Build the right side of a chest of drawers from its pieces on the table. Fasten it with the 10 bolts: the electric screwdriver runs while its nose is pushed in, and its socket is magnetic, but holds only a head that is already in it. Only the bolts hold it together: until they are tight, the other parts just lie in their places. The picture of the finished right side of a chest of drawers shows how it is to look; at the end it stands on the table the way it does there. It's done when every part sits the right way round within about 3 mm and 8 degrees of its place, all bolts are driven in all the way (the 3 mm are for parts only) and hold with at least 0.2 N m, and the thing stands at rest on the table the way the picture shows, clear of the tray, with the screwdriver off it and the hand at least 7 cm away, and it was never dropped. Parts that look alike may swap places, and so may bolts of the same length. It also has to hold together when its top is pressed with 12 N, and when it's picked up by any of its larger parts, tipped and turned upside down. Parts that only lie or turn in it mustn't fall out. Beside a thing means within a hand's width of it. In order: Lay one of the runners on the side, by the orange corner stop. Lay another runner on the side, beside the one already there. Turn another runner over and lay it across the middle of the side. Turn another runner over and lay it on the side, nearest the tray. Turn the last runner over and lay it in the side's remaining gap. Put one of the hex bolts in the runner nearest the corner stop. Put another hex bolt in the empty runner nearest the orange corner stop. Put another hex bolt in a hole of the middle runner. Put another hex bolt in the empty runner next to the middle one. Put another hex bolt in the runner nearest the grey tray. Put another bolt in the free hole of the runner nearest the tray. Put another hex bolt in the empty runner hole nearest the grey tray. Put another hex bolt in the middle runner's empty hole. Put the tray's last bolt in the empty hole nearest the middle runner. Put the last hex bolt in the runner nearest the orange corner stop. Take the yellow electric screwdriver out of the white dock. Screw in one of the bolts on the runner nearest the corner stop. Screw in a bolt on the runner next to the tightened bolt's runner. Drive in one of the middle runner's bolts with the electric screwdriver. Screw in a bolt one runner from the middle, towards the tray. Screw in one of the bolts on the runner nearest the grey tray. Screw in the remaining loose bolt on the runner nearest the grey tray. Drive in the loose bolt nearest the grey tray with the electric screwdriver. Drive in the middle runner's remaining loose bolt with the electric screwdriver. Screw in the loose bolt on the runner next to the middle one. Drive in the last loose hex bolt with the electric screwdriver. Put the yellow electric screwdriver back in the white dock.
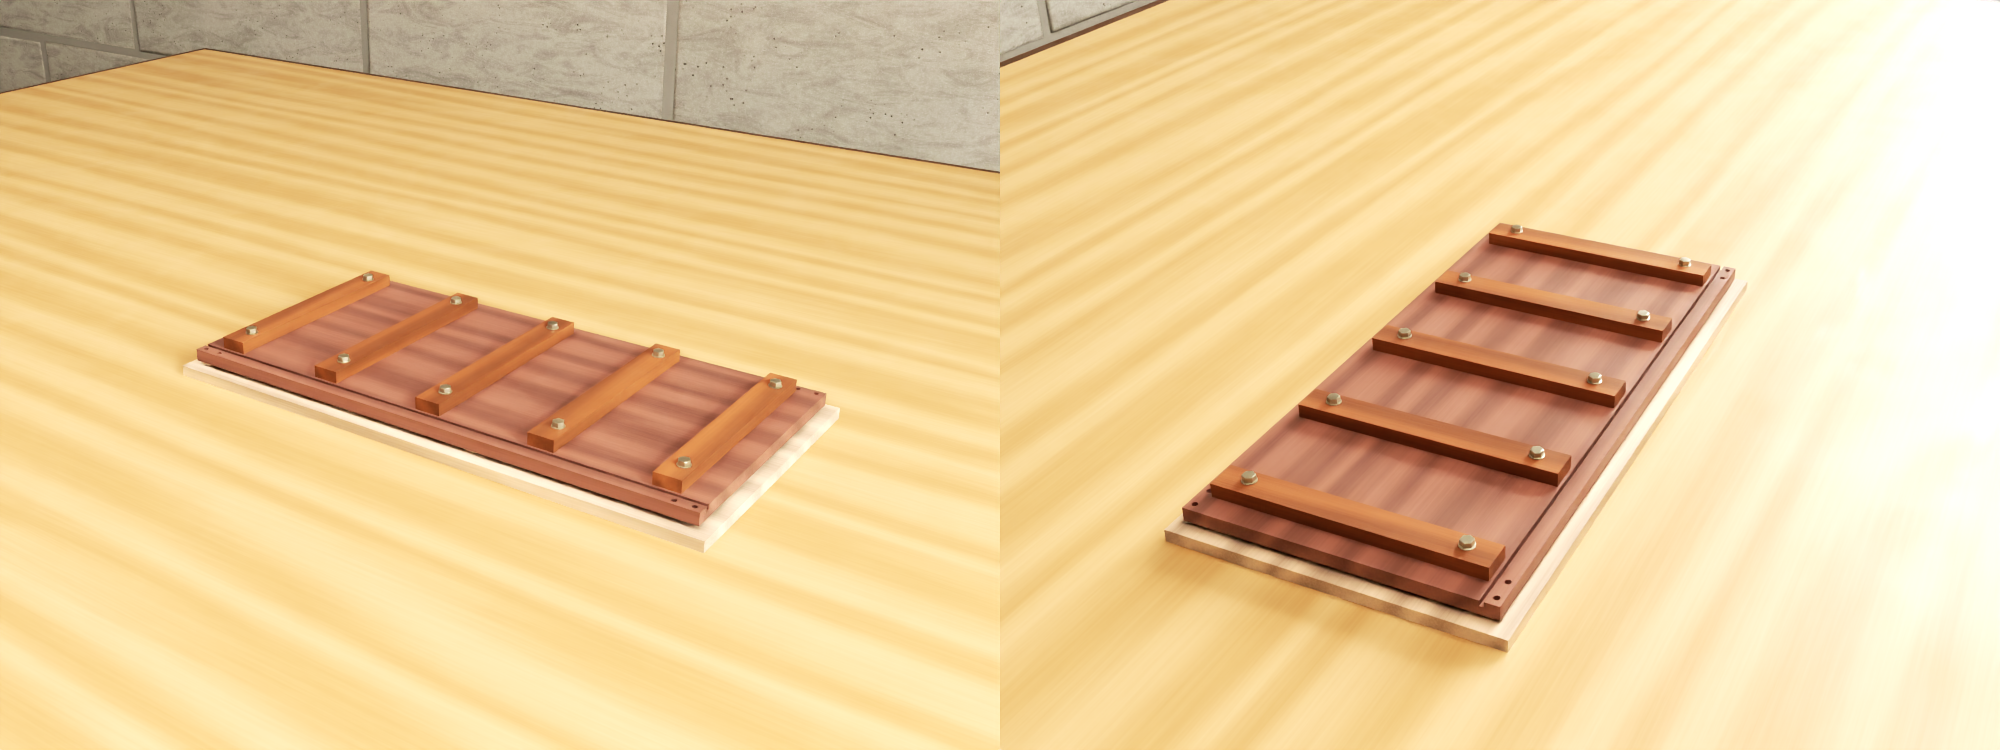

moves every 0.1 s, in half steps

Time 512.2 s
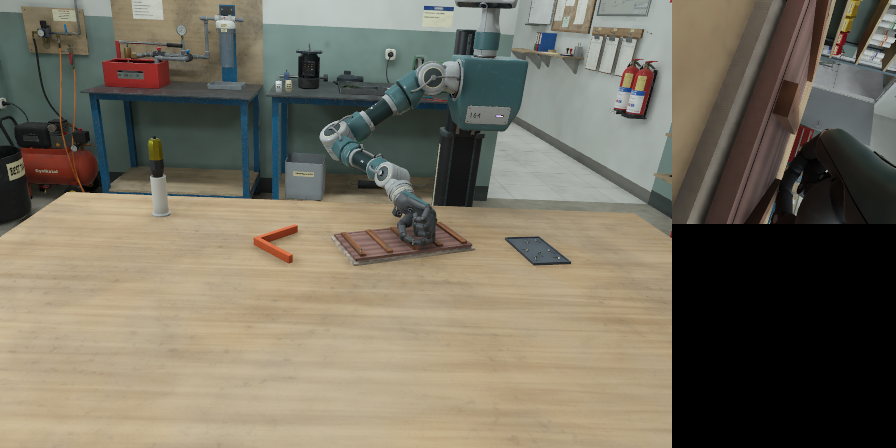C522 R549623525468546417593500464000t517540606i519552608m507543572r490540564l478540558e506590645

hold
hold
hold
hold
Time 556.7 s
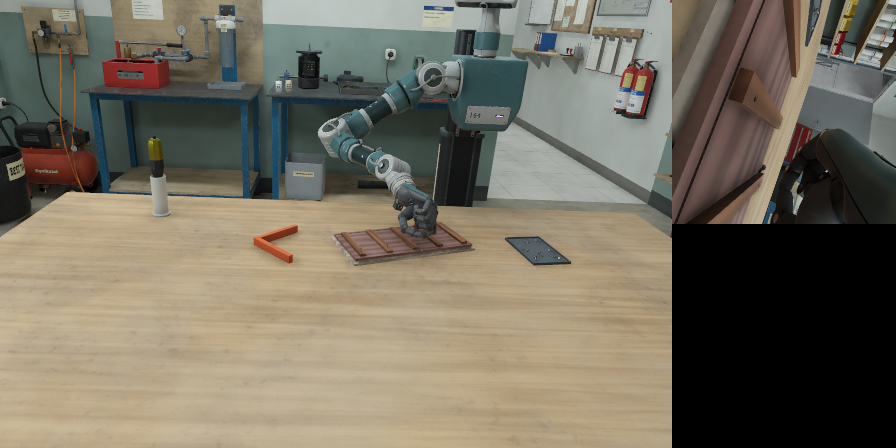C522 R549616525468546417593500464000t517540606i519552607m506543572r490540564l479540558e504587644

R504424500
R504434502
R504458502
R502478502
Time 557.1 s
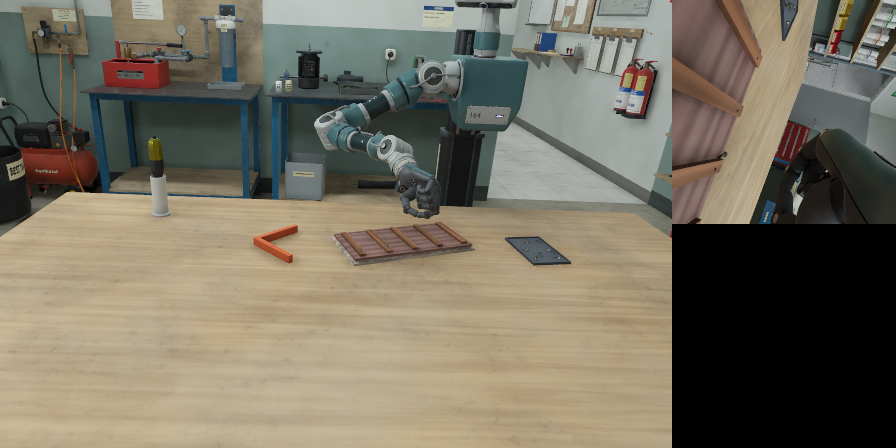C522 R550604525468546417593500464000t517540606i519552607m506543572r490540564l479540558e501581643

hold
hold
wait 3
B500495500
B500486500
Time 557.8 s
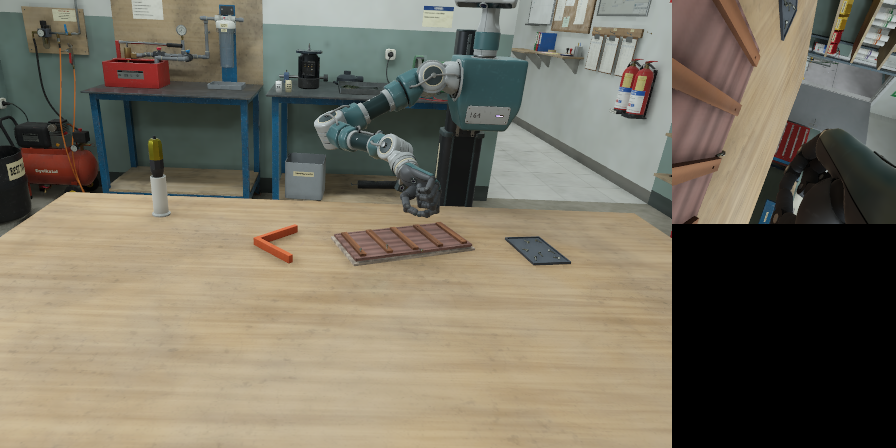C522 R549604525468546417593500464000t517540606i519552607m506543572r490540564l479540558e501581642

B500475500
B501466500
B501459500
B501453501
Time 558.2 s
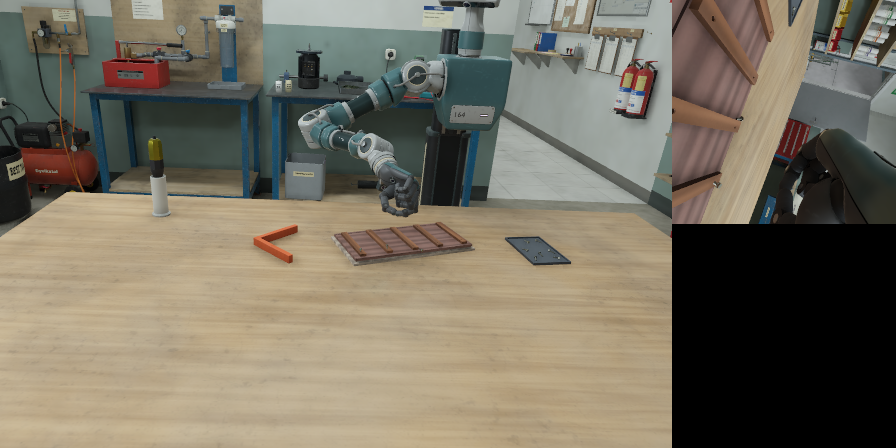C522 R535604524468546417593500464000t517540606i519552607m506543572r490540564l479540558e488581642

B501450501
B501449501
B501451500
B501455500
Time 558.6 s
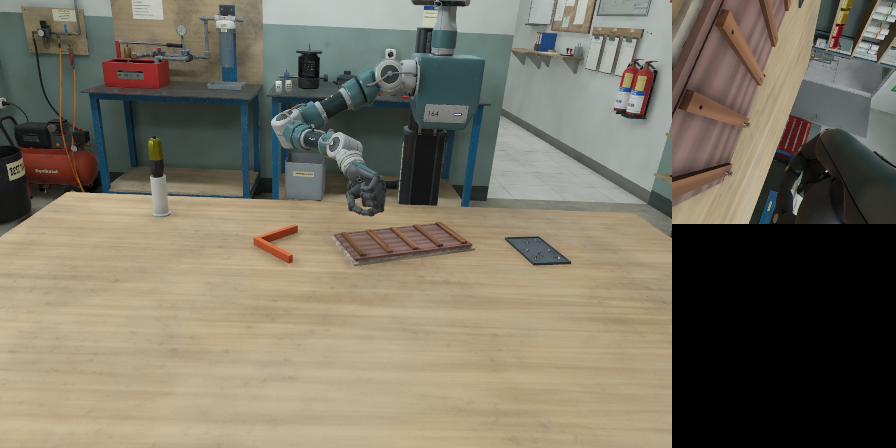C522 R515604524468546417593500464000t517540606i519552607m506543572r490540564l479540558e468581641

B500461500
B500469501
B500478501
B501489500
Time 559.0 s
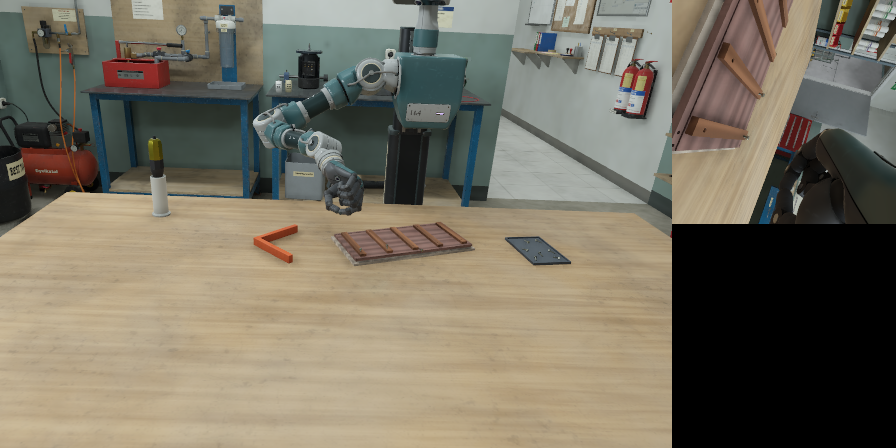C522 R504604524469546417593500464000t517540606i519552607m506543572r490540564l479540558e455581641

hold
hold
hold
hold
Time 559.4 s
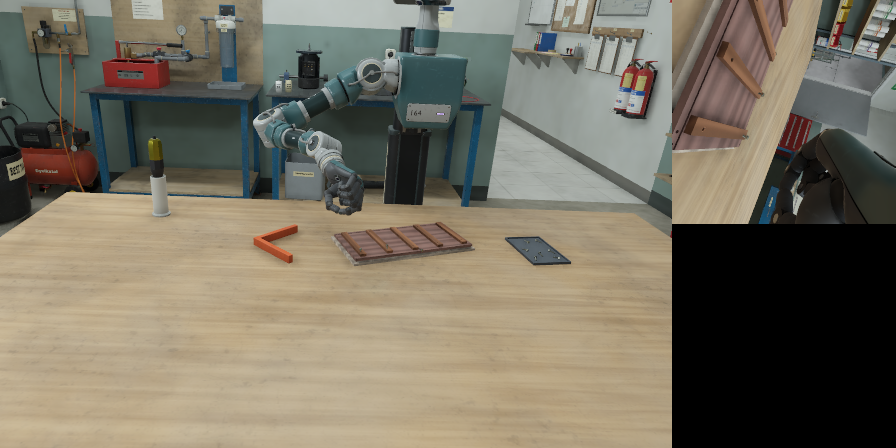C522 R504604523468546417593500464000t517540606i519552607m506543572r490540564l479540558e454581641

hold
hold
hold
hold
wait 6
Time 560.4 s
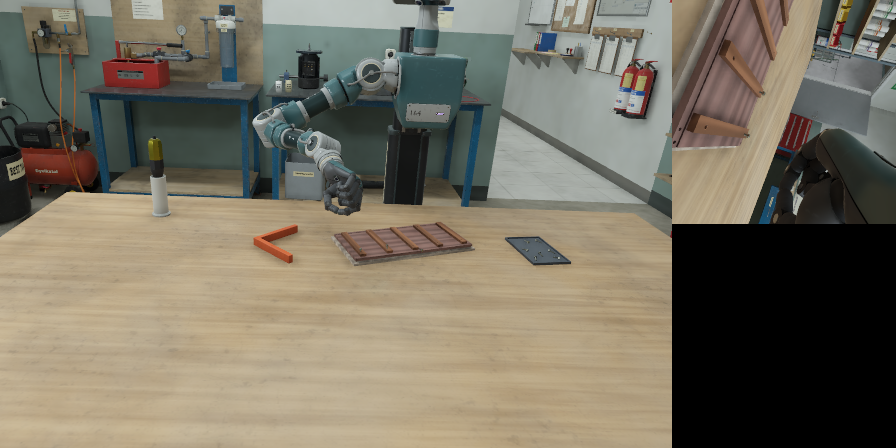C522 R503604523468546417593500464000t517540606i519552607m506543572r490540564l479540558e454581641

Ri500499500
R510490501506494498500t501507496i501493496m500500499r500501499l500500499
R522480499514488495500t502513492i503488492m500500497r500501498l500500498
R540480495526478492500t503517489i504485489r500500497
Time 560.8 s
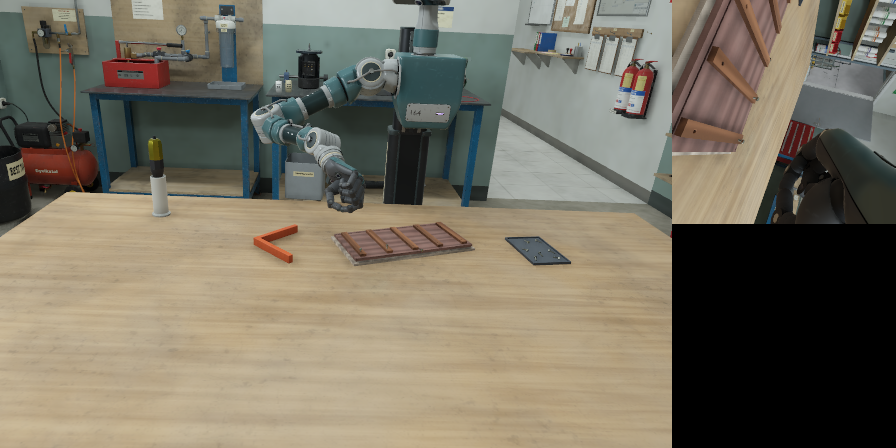C522 R506602523474552419595500469000t517541606i519551608m507543570r490541563l478540556e453578639

R558494496535470490500t504521485i505481485m500500497r500500497l501501498
R570502495543464489500t503517488i504485488m500500499r500500499l501500499
R576508497545462489500t501508496i501494496m500500503r500500502l500500502
R578512495548462493500t500496500i499506500m500500505r500500504l500498503
